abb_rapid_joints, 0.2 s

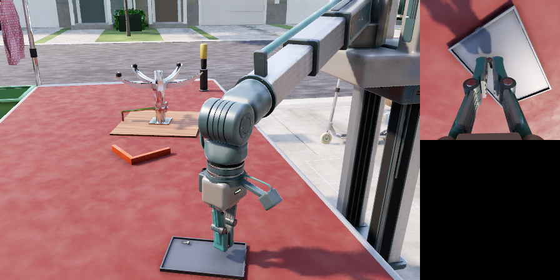R joints -46 79 204 204 0 -79 96, 644 612 37, 1 0 -100, 76 65 1, 6. Torso joints 694. Base. Camera 783 1169 456, -19 -91 -36, -98 20 0
MoveAbsJ [-46.0,79.4,204.0,204.1,-0.2,-79.3,95.6], vmax, fine, tool0;
g_MoveTo 5.8;
Set_torso [694.0];
Set_base [0.0,0.0,0.0];

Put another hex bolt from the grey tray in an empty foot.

MoveAbsJ [-44.6,79.3,184.4,184.4,-0.1,-79.2,73.3], vmax, fine, tool0;
g_MoveTo 0.4;
